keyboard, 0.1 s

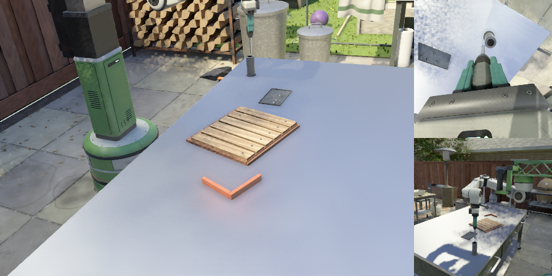R 135 559 1931, 0 100 0, -12 0 99, 31. Base. Camera 1559, -5 50 87, 99 10 0

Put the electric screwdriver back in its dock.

> a1 f1 w7 q1 x30
